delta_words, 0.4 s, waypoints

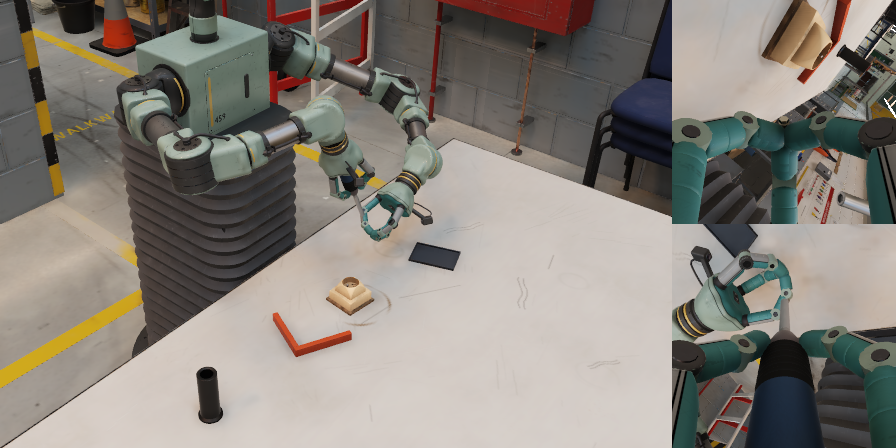R 50 947 1552, 26 89 38, -97 23 12, 24, tips 0 -19 145, 17 11 145, -17 11 145. L 102 1114 1598, -55 48 -69, 53 -44 -73, 0, tips 0 8 133, 6 -4 133, -7 -3 132. Base. Camera 1204, 1 56 83, 100 -2 0

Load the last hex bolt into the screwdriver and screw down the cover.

R right 1 down 1 near 3 tipaway 0 close 15t499516491i474488484m528484481 L right 0 tipnear 7 cw 6 tipright 8t500496498i496506496m505502497 B500500500
